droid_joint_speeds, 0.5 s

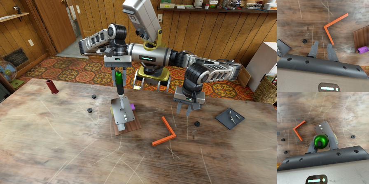R joints 112 17 -71 84 -90 100 -131, 480 -19 274, 41 14 -90, 34 -94 0, 31. L joints 112 51 -90 89 -76 107 40, 459 279 171, 0 0 -100, 0 -100 0, 30. Torso joints 219. Base. Camera 871 215 635, -69 -25 -68, -34 94 -1

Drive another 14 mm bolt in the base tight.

[0.00, -0.01, 0.00, 0.01, 0.00, 0.00, 0.01, 1.00, 0.00, 0.00, 0.00, 0.00, 0.00, 0.00, 0.00, 0.72, 0.000, 0.000, 0.000, 0.000]
